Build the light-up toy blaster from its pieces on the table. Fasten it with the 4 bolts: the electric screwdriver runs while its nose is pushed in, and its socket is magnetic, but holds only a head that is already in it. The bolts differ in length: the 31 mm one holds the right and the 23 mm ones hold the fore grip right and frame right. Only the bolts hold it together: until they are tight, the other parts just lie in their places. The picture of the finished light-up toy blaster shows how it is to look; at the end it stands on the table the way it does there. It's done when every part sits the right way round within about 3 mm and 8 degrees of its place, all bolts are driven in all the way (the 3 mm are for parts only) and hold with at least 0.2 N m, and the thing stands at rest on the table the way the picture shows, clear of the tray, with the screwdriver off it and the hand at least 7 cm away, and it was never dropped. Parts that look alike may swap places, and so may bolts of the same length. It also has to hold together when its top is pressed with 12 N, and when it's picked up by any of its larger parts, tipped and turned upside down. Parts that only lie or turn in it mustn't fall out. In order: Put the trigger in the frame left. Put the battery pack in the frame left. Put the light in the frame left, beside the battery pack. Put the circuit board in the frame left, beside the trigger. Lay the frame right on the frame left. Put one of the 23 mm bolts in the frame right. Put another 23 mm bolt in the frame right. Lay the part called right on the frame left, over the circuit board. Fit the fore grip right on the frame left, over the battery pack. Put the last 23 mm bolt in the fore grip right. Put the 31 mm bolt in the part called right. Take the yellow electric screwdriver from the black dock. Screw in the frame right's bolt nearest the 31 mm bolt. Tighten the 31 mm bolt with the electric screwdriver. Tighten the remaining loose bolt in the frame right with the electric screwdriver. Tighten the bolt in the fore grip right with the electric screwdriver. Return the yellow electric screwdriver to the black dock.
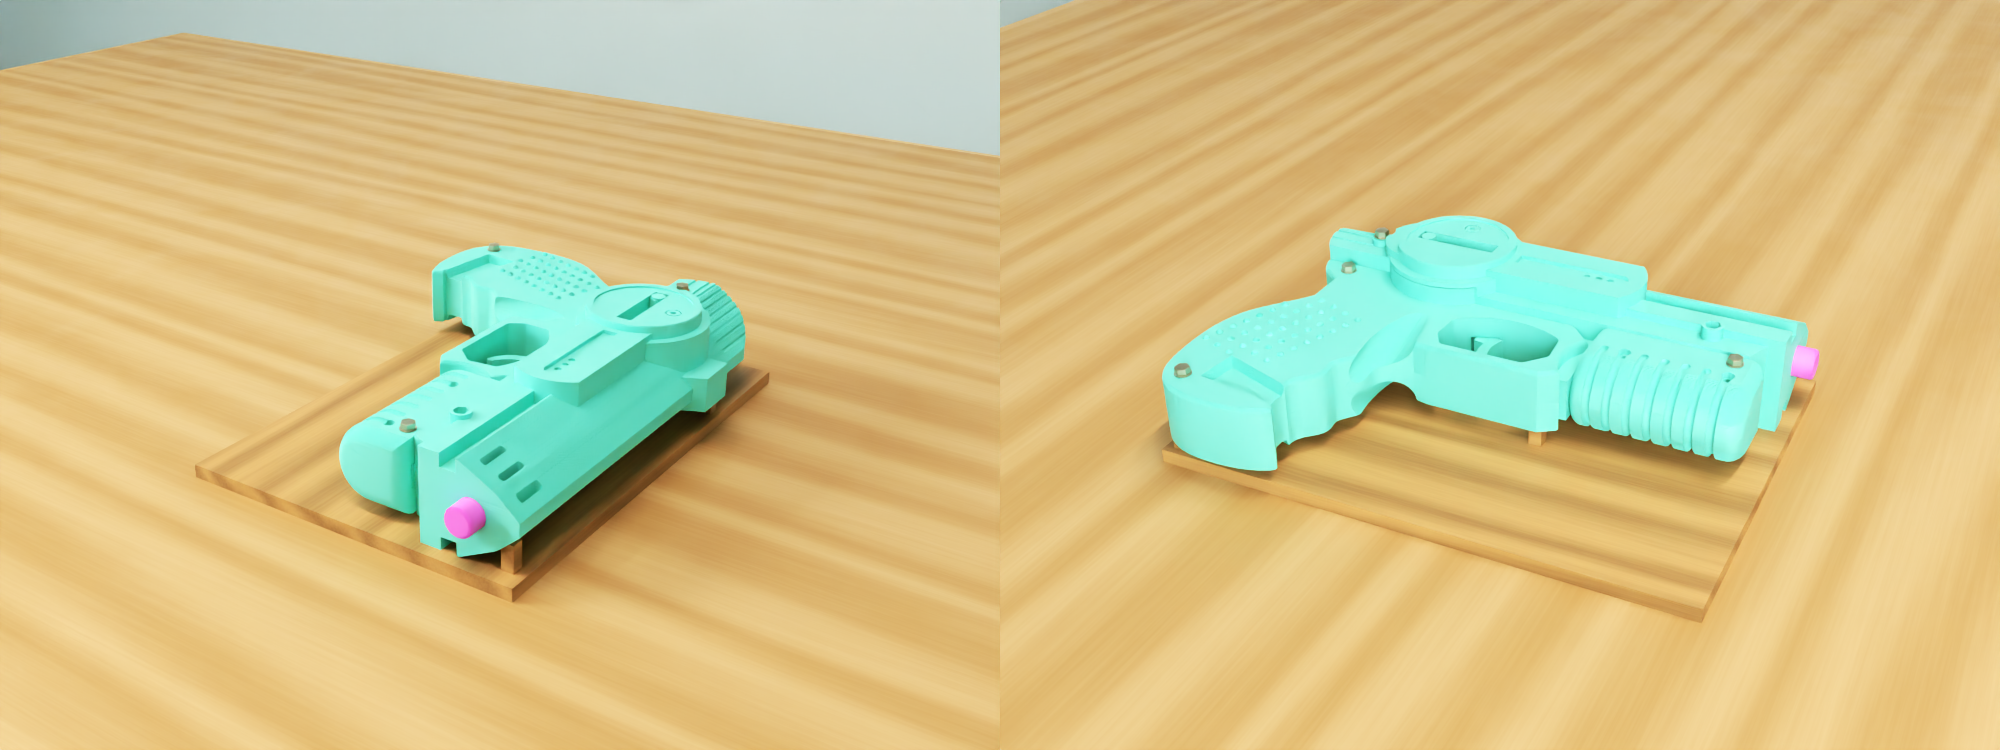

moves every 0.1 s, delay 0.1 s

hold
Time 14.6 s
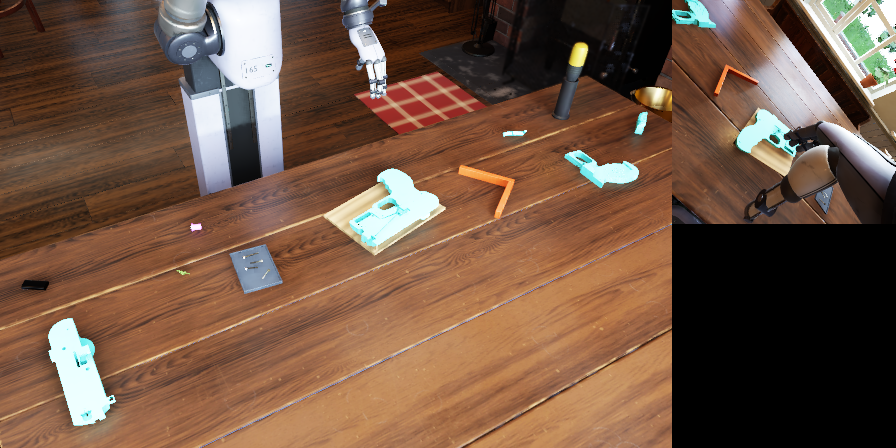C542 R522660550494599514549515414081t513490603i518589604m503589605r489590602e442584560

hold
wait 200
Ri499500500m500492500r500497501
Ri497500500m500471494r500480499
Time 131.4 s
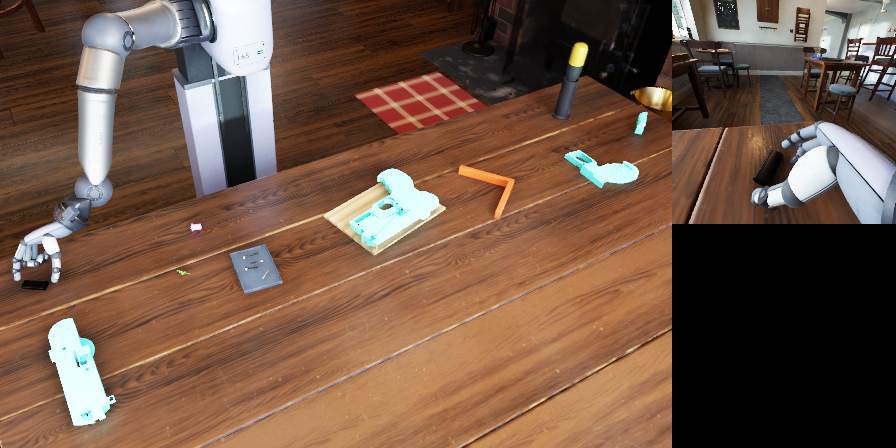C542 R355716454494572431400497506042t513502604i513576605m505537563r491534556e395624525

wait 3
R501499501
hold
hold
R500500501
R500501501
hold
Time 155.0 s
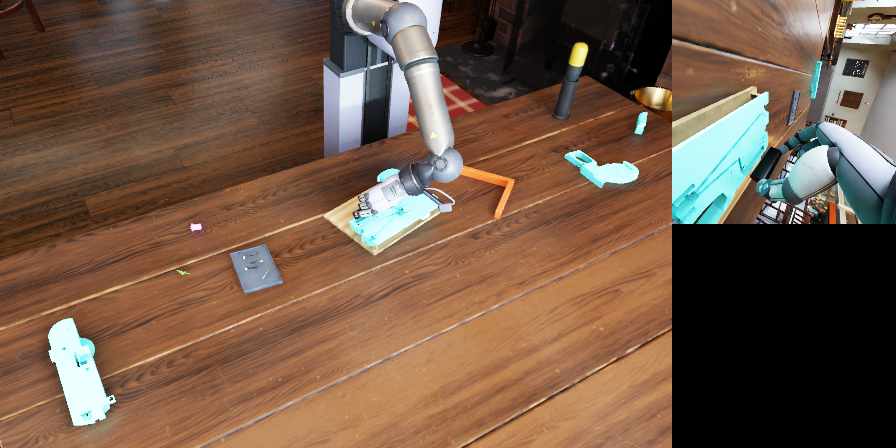C542 R517707496452569555426502433027t513511605i513564605m505538552r491536547e537626543

hold
hold
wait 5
R501499501
R501501501
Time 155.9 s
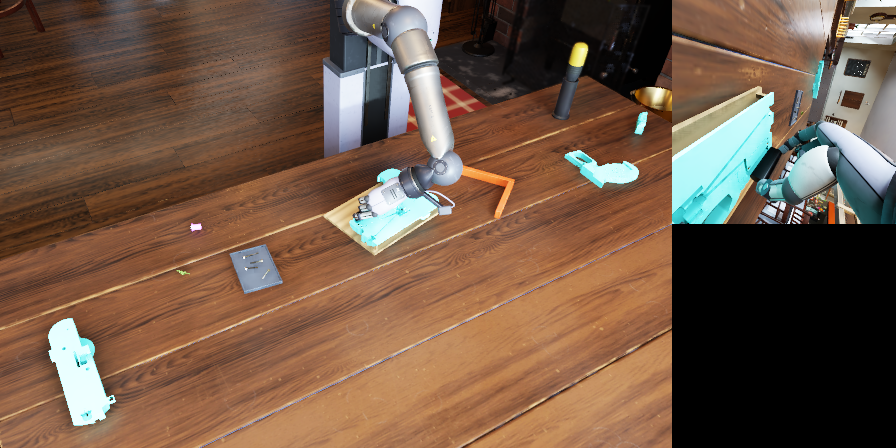C542 R518708496452568555426503433027t513511605i513564605m505538552r491536547e537627543

R501502501
R500503501
R500503501
R500503502
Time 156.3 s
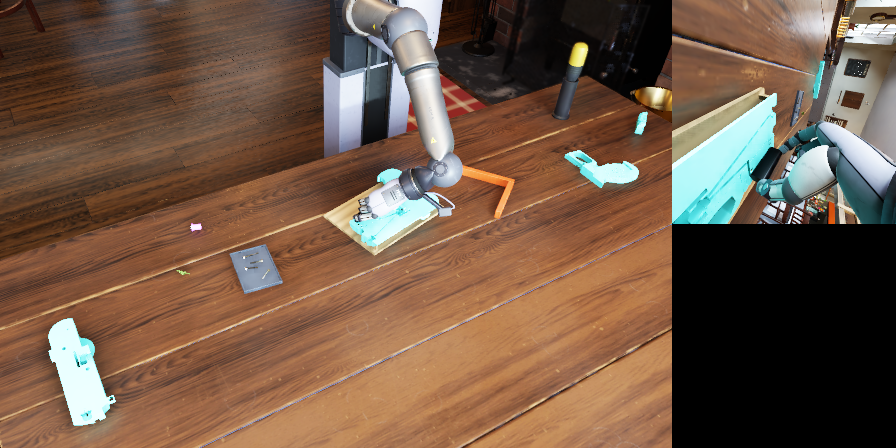C542 R518709496452568555426503433027t513511605i513564605m505538552r491536547e537628543

R500502502
R501502502
R501502501
R501502501
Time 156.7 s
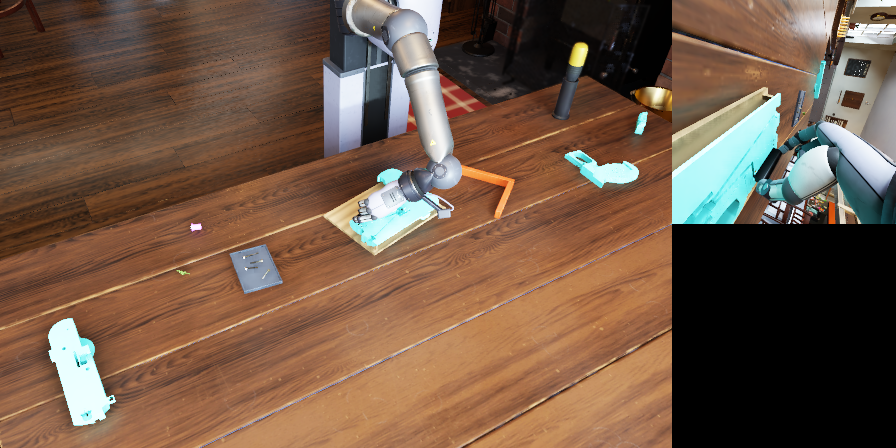C542 R517710496452568555426503433027t513511605i513564605m505538552r491536547e537629543

R501502501
R501502501t501511499
hold
R500498501
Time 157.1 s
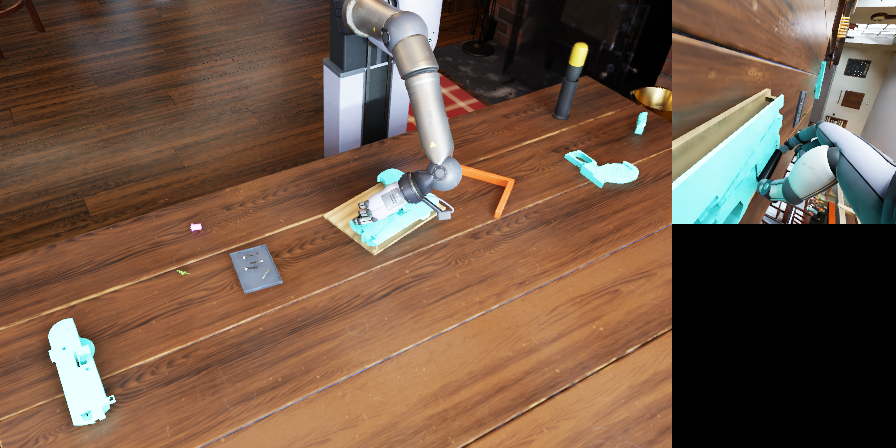C542 R518711496452568555426503433027t513512605i513564605m505538552r491536547e538630543

R500498502
hold
hold
hold
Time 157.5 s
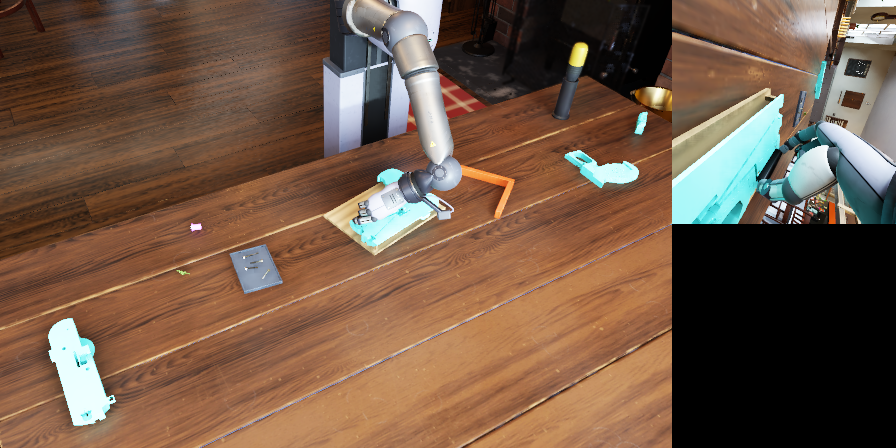C542 R518711496452568555426503433027t513512605i513564605m505538552r491536547e538630543

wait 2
Ri500489498
Rt501508499i500492499
Rt500503500i500497500
Rt500499500i501501500
Rt500498500i501502500
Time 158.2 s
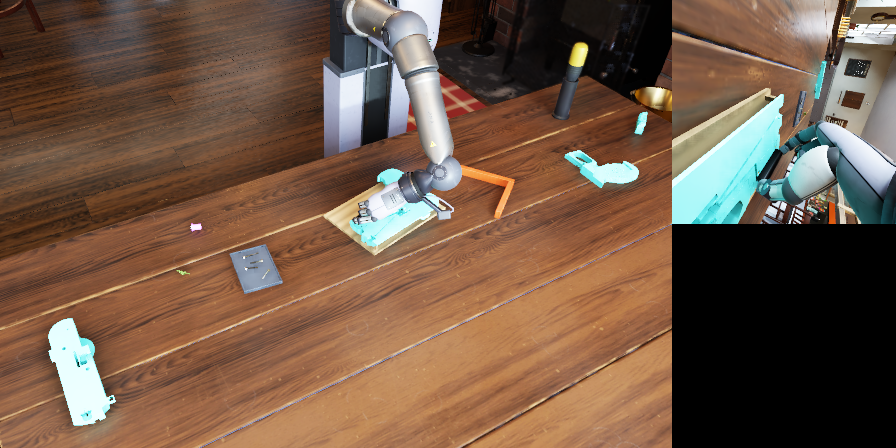C542 R518711496452568555426503433027t513511605i512565605m505538552r491536547e538629543

Rt500497500i500503500
Rt500496500i500504500
Rt500495500i500507500m500499504r500499504
Ri500505500m500498506r500498505
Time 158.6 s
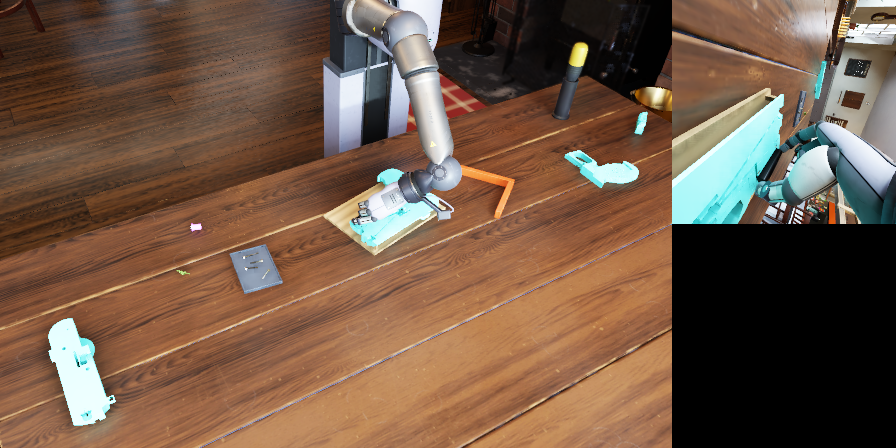C542 R518711496452568555426503433032t513508605i513568605m505538552r491536547e538630543

R501499501m500499506r500498506
Rm500500505r500499504
Rm500500504r500500503
Rm500500503
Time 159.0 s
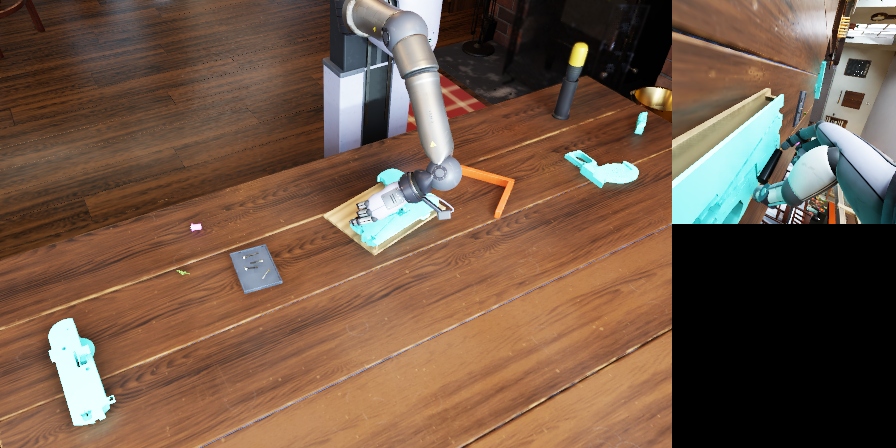C542 R518711496452568555426503433037t513505605i513573605m505536559r491534553e538630543

hold
Rr500500501
hold
Rt499501500
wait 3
R500495501
R500491501
R500486501
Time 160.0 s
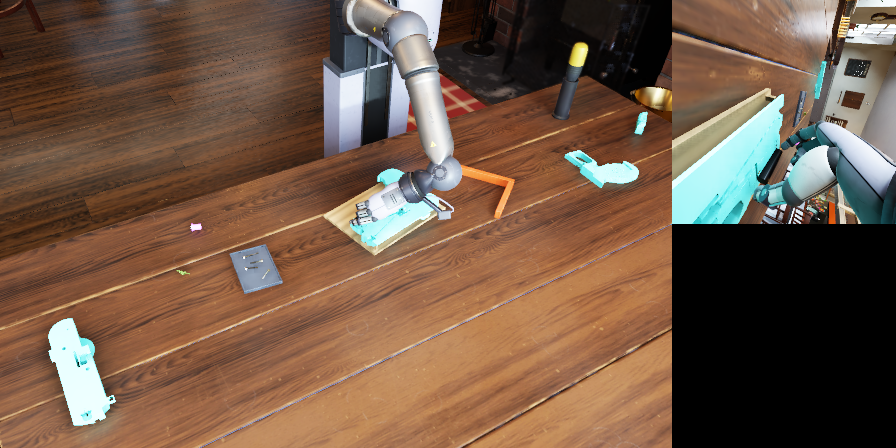C542 R518711496452568555426503433037t512505605i513573605m505536562r491534556e538629543

R501482501
R502476500
R503471498
R504470497
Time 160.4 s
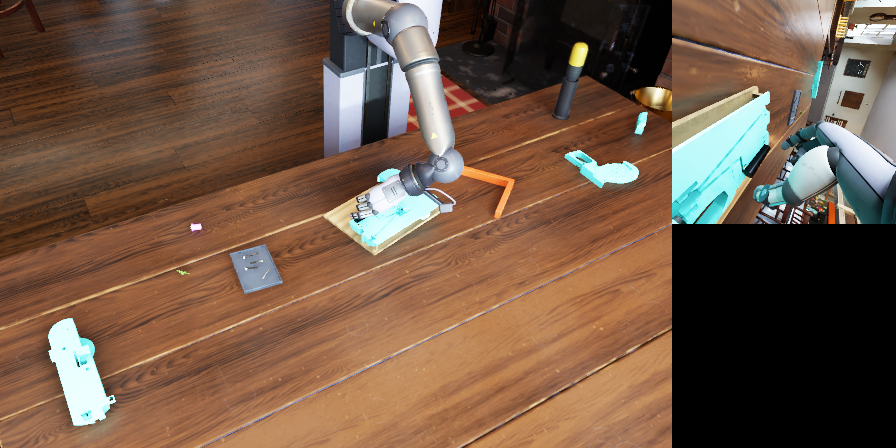C542 R518705496452568555426503432037t512505605i513573605m505536562r491534556e537625544

R504472497
R504477498
R503481499
R502488500
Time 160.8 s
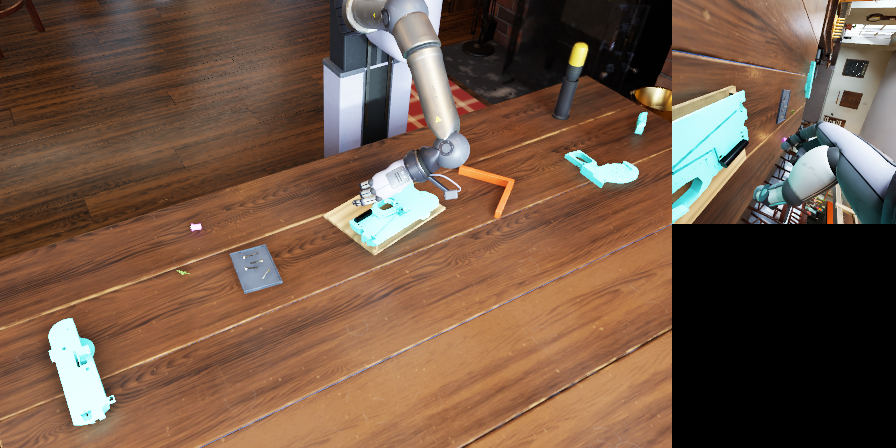C542 R519696494452568555426503432037t512505605i513573605m505536562r491534556e537620546

R501493501
hold
hold
hold
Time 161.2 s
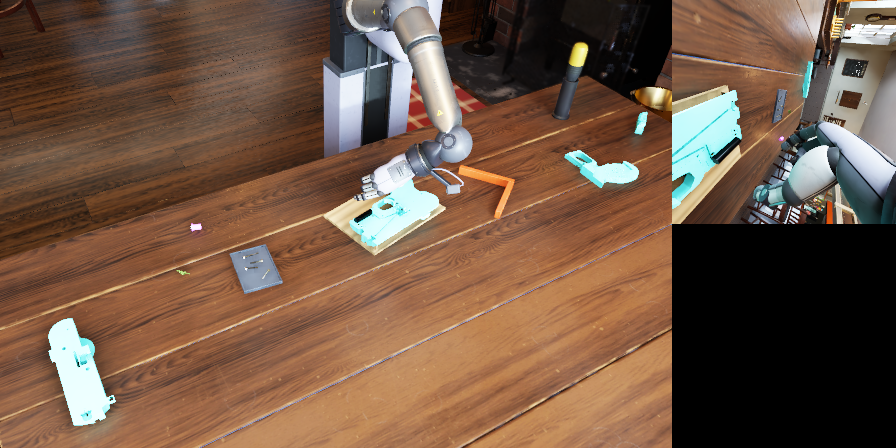C542 R519693494452568555426503433037t512505605i513573605m505536562r491534556e537619546

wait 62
Rt500498500i500503500
Rt500494500i500508500
Rt500488499i500512499
Rt500487499i500512499
Rt500490499
Ri500503499
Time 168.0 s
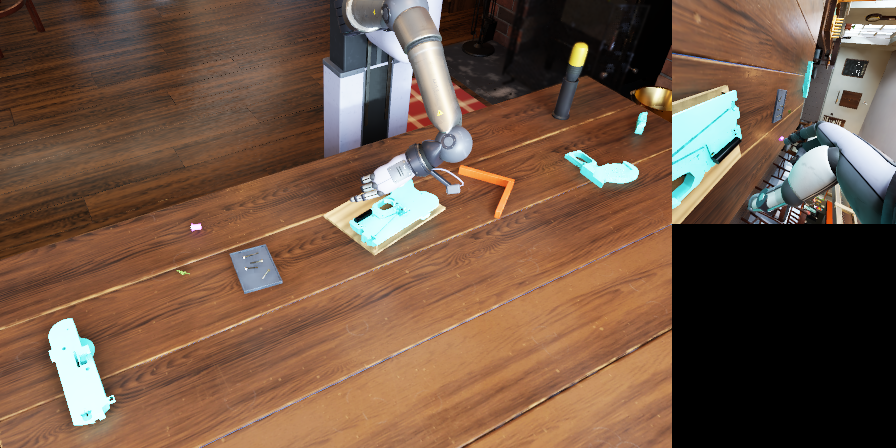C542 R519693494452568555426503433055t512494604i513586605m505536562r491534556e537619546

hold
hold
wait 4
R501500499500498500500t500509500i500493498
R502501496500494499500t500514496i500487491
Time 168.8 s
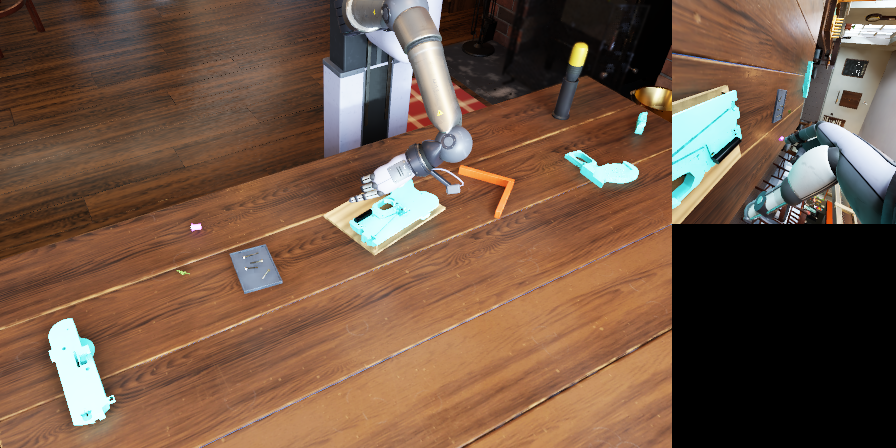C542 R519693494452568555426503433059t512490603i513586605m505536562r491534556e537619546

R503503493501490499500t500516489i500488489
R504503489502486498500t500512487i500490488
R505504486502482498500t501511491i501490494e497498500
R505505484502479497500t501511496i501490497
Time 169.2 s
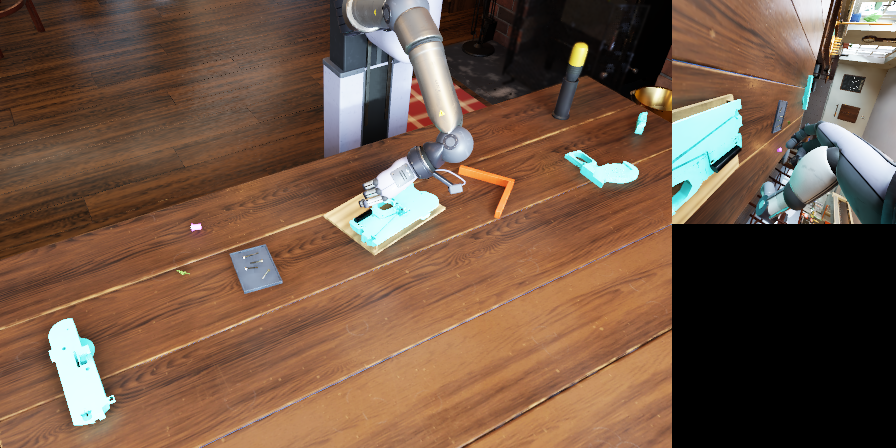C542 R520694491447568550436506424031t513509593i513569593m505536562r491534556e538619546

R506505484502478497500i501495500
R507504484503478498500t500504500i500495500
R509503485503478498500t500501500i500496500
R510503485503478498500
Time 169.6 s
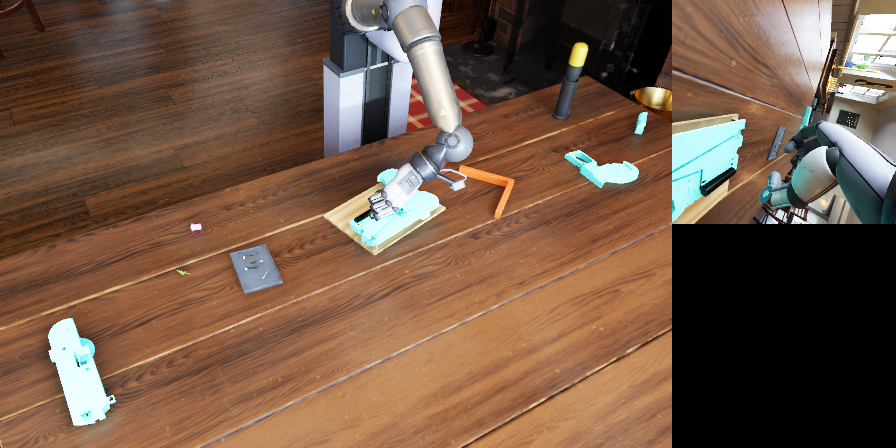C542 R522696484437568537458510410018t514518591i514560592m505536562r491534556e537618546

R510503486503478498500t500501500
R511503487503478499500t500500499i500499500
R512503489503477499500t500503499i500496499m500500499r500500499
R514502490503477499500t501505499i501494498m500500497r500500497
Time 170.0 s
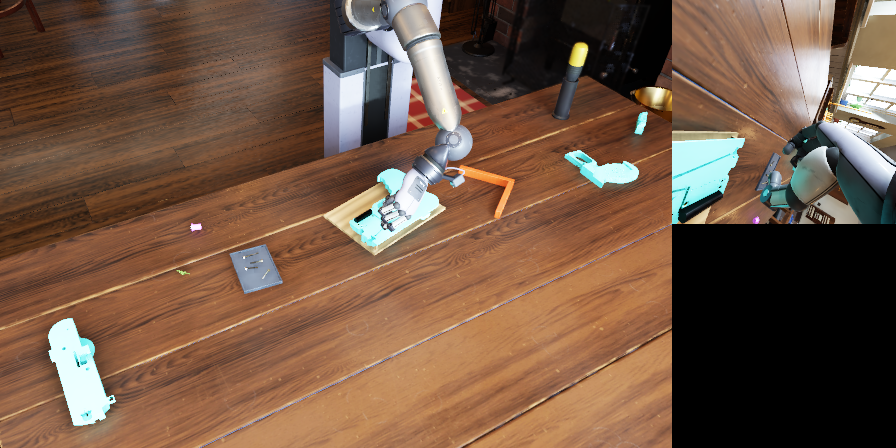C542 R526698478430568521485515402016t514518590i514558591m505536562r491534555e537617547

R515501491503478500500t501505499e496495501
R515501492503478500500t500500501i499503501m500500502r500500501
R515501493504478500500m500500502
R516500494504478500500t500498501i499504501m500500502
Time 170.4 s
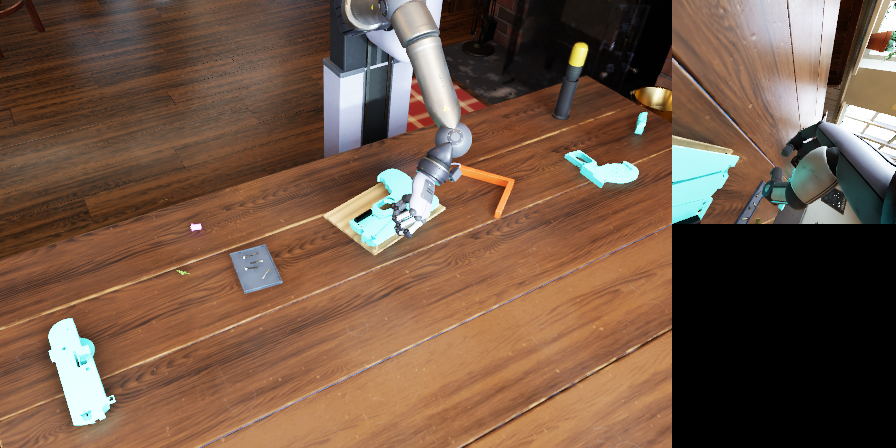C542 R531699473427568504512519403011t514522590i515555591m505536561r491534554e536615547

R517499495504478500500
R517499496503478500500
R518498497503477500500
R518497499503478501500
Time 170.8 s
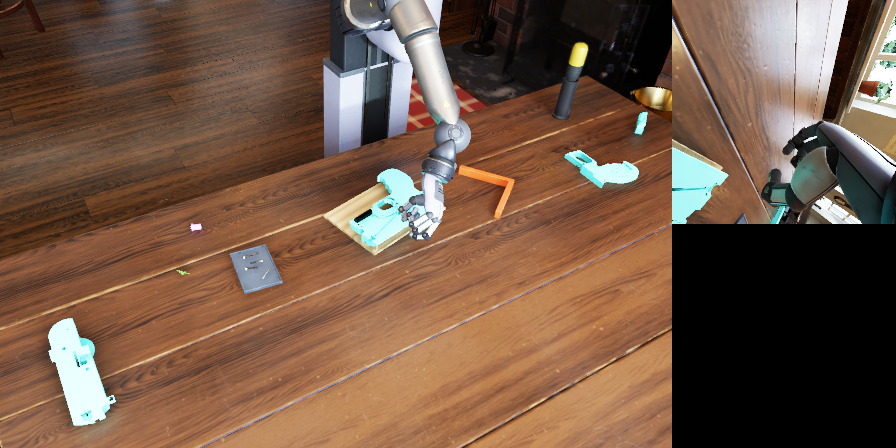C542 R537699471428568487538524411013t514521591i514558591m505536562r491534555e535613548

R519497500504478501500
R519497501504478501500e491495501
R520497502504478501500
R520497504503478501500
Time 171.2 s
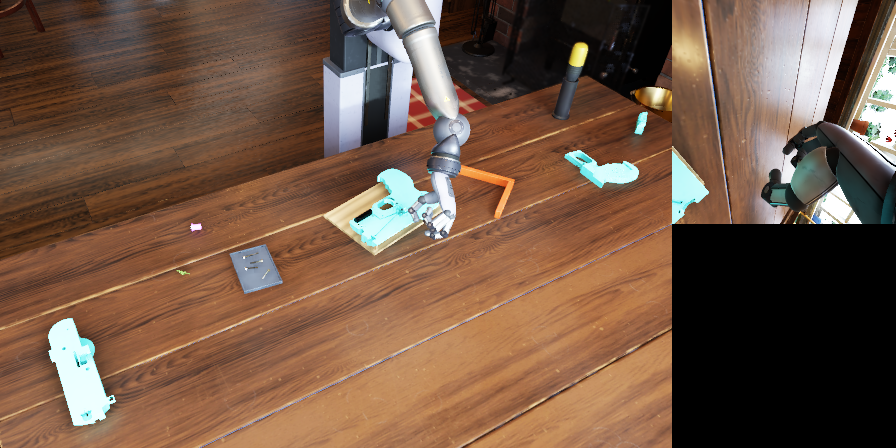C542 R544698470433568471560528426013t514521591i514558591m505536562r491534555e533611549

R520497506503478501500
R521497507503477500500
R521498508504478500500
R520498509503478501500
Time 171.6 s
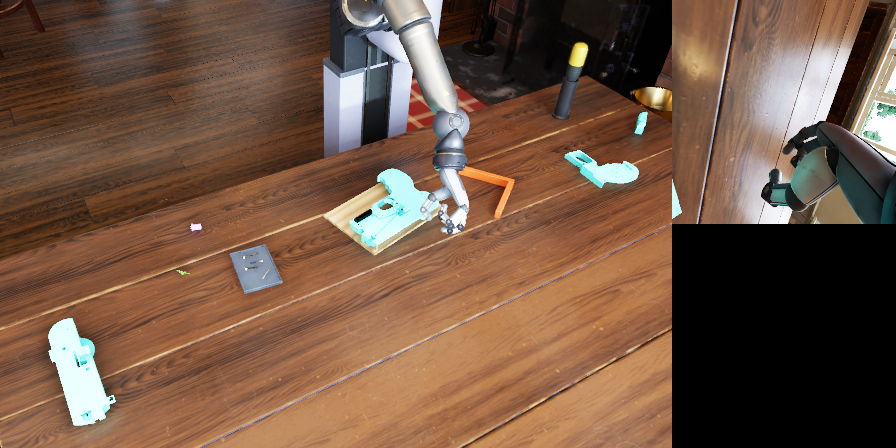C542 R552698471442569456578532446013t514521591i514558591m505536562r491534555e531609550

R520498510503478501500
R520498512503477501500
R519499513503478500500
R518498515503478500500
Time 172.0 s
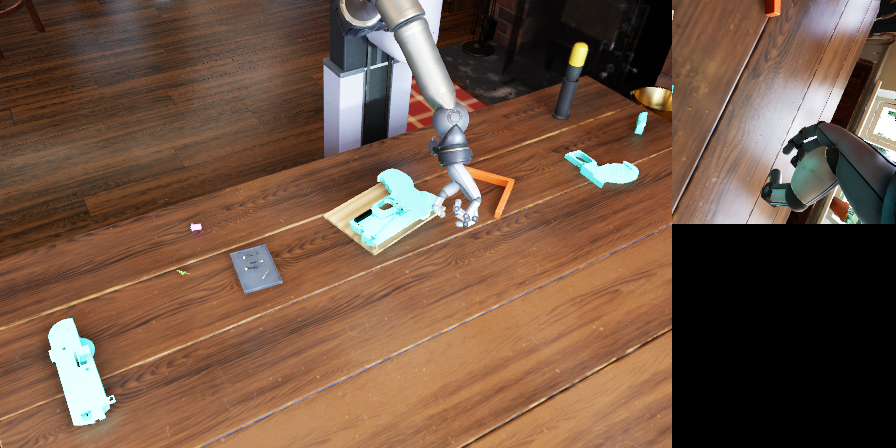C542 R559698474455570445589535471013t514521591i514558591m505536562r491534555e527607550

R518498516503478500500
R519498517503477500500
R518499518503477500500
R517499520503477500500
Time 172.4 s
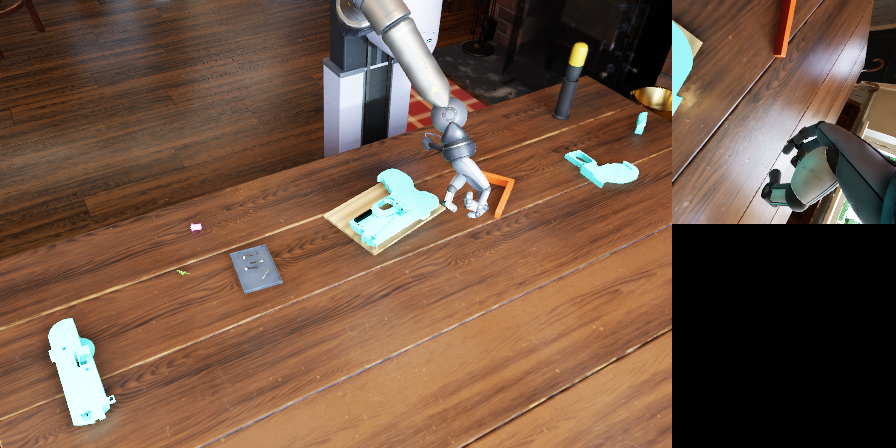C542 R566697479471572437594535498013t514521591i514558591m505536562r491534555e519608548

R515499521503478500500
R515499523503478499500
R515500524504478499500
R514499525504477499500
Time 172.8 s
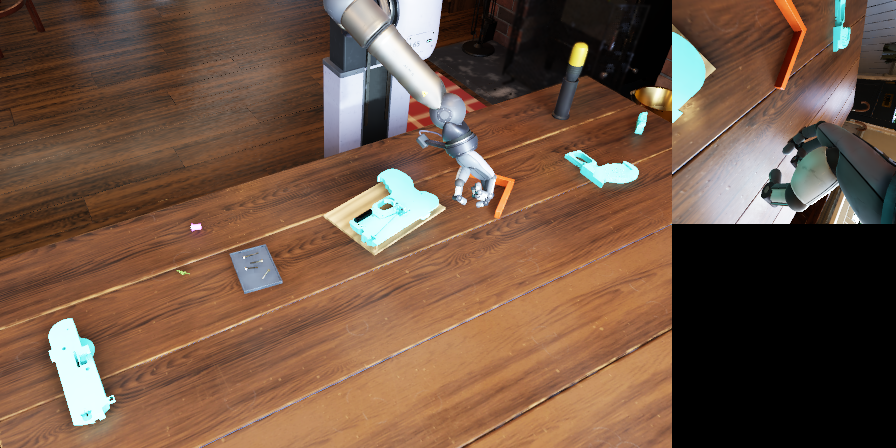C542 R573697486489575435591534524013t514521591i514558591m505536562r491534555e508614546

R514500526503477499500
R513501526503477498500
R513502527503478498500
R511502528504478498500
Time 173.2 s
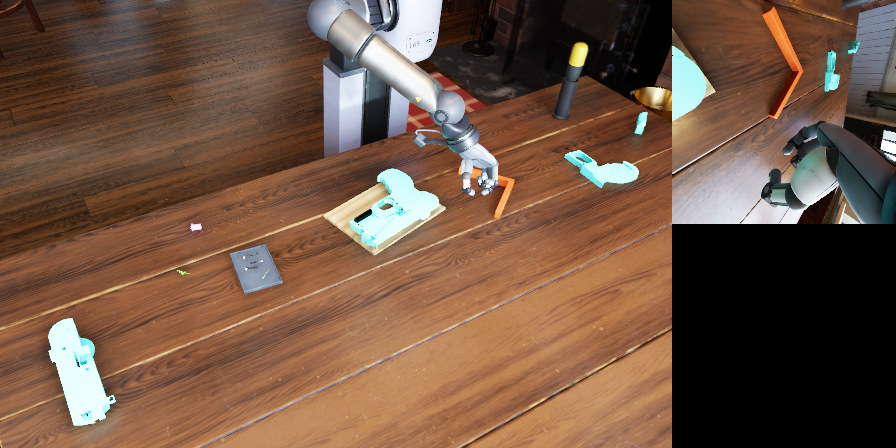C542 R578698496508578438581531550013t514521591i514558591m505536562r491534555e500621544

R510501529504478497500
R508500530504478497500
R507500531504478497500
R505501531504478497500
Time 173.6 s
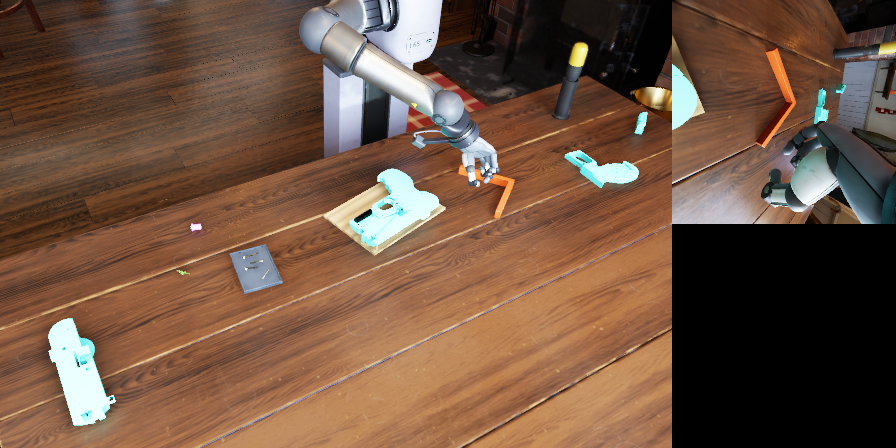C542 R582699506527580446565526571013t514521591i514558591m505536562r491534555e496628543

R504502532505478496500
R502501533505478496500
R502501534505478496500
R501500534505478495500
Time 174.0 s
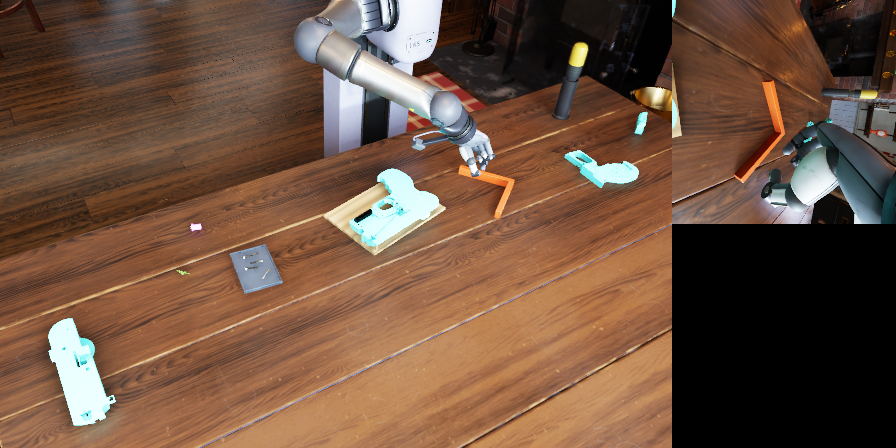C542 R584699518543581460544519587013t514521591i514558591m505536562r491534555e493633543

R500502535506478495500
R499503534507479495500
R497503533507479495500
R496503533507479495500
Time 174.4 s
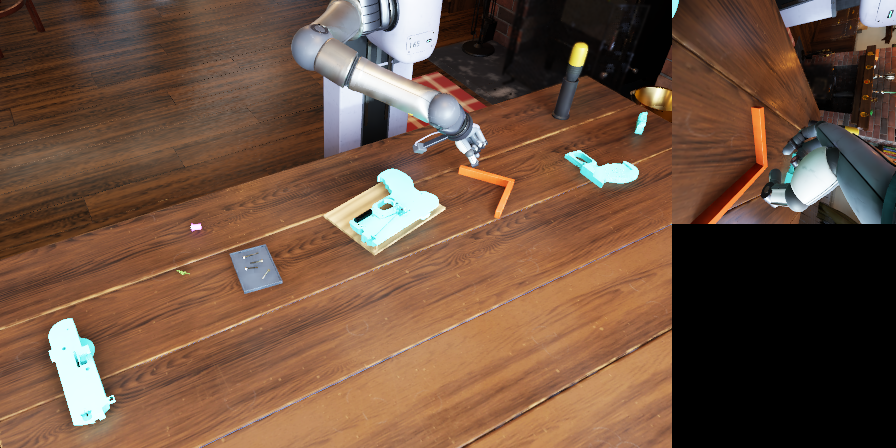C542 R584700531556580479520511597013t514521591i514558591m505536562r491534555e491637543

R495502534507479494500
R493501535507480494500
R492500534508481494500
R490499531508482494500
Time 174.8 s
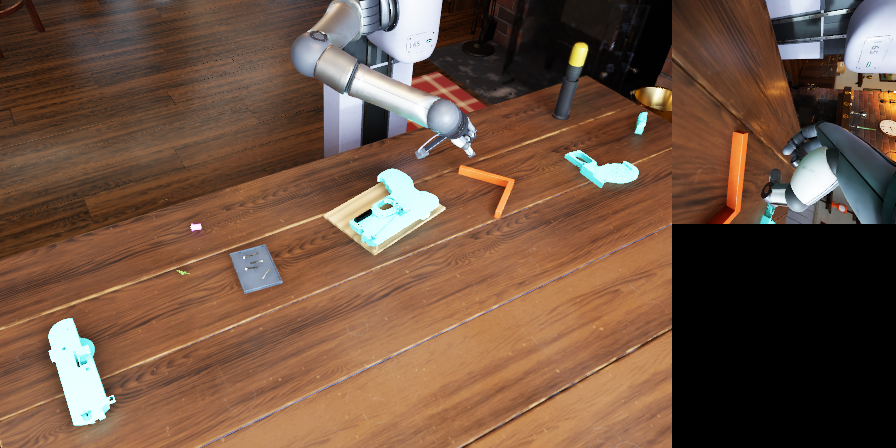C542 R582701544564577502496502600013t514521591i514558591m505536562r491534555e491641542

R491498527507484495500
R492496521506486496500
R495497515505490497500
R498498508
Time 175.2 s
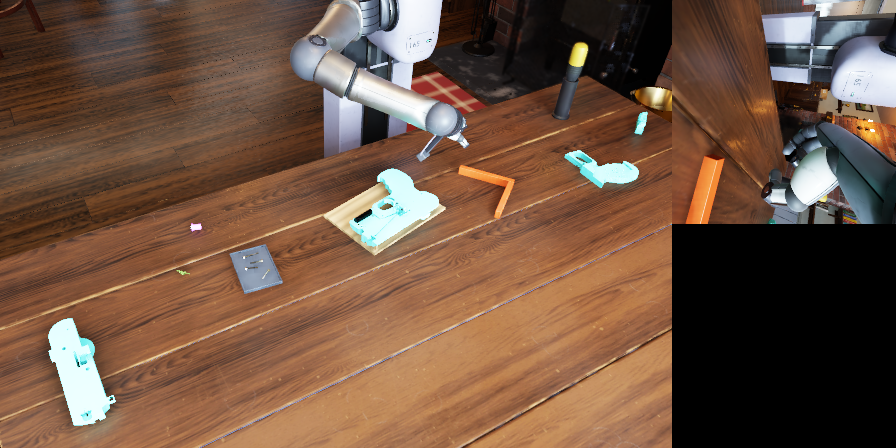C542 R579700554567572521476494597013t514521591i514558591m505536562r491534555e490643543

hold
hold
R500499501
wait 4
B500496500
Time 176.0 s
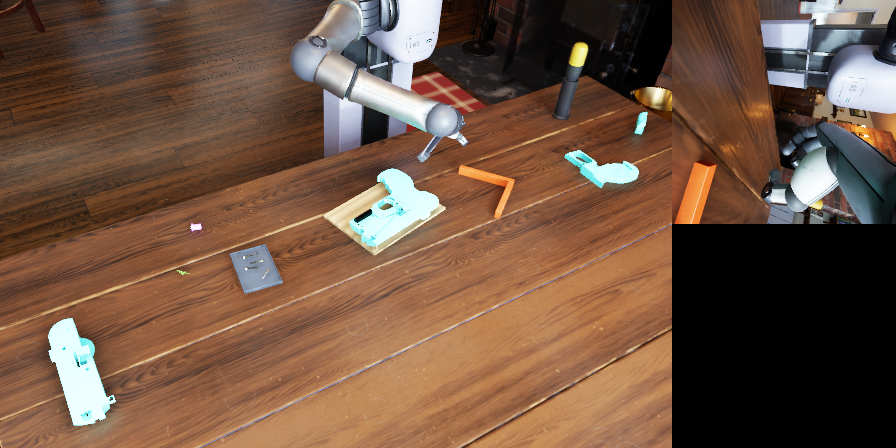C542 R578699555567571524473493596013t514521591i514558591m505536562r491534555e491643542

B499490500
B498483500
B497476500
B496469500
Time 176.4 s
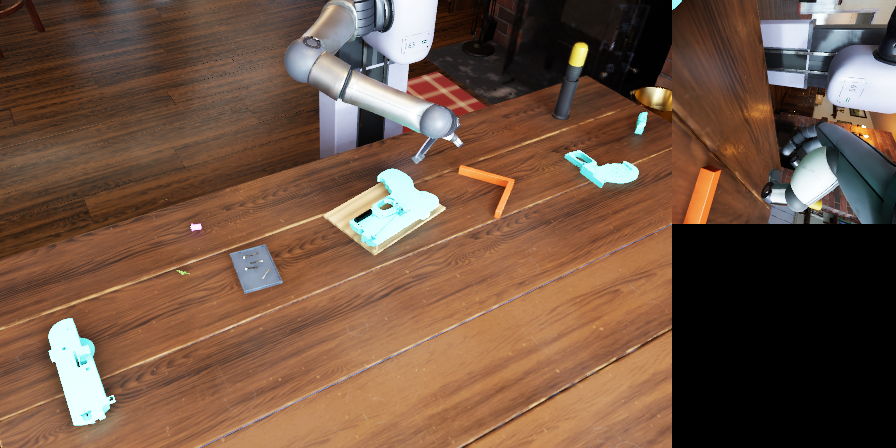C542 R574699553567571524473493596013t514521591i514558591m505536562r491534555e487643541

B495463500
B494458501
B494452501
B494447500
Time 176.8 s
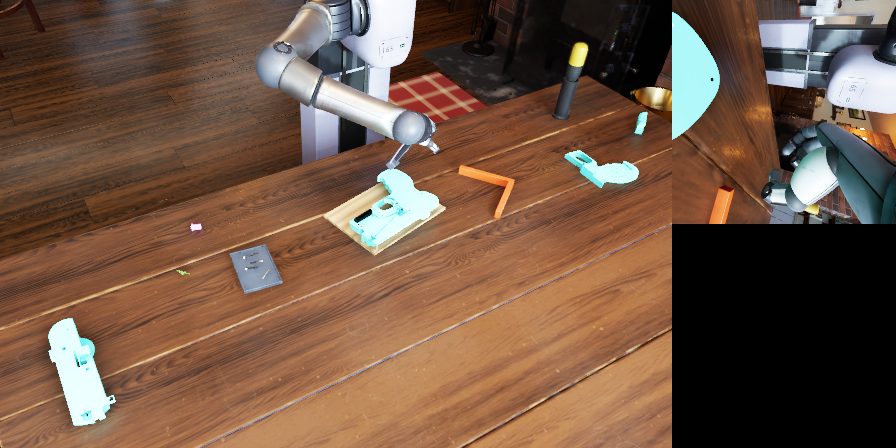C542 R558699547567571524473493596013t514521591i514558591m505536562r491534555e473643535

B493442500
B492439500
B492435500
B491432501
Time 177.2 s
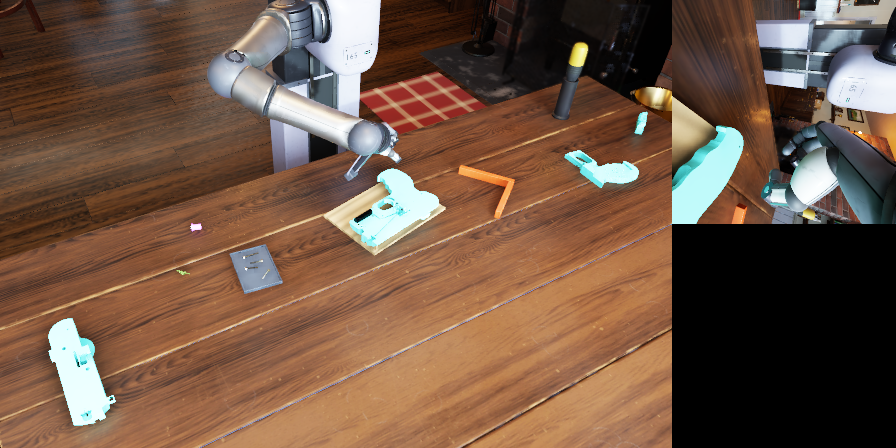C542 R535699537567571524473493596013t514521591i514558591m505536562r491534555e450643525

B491430501
B491429500
B491428500
B491427501
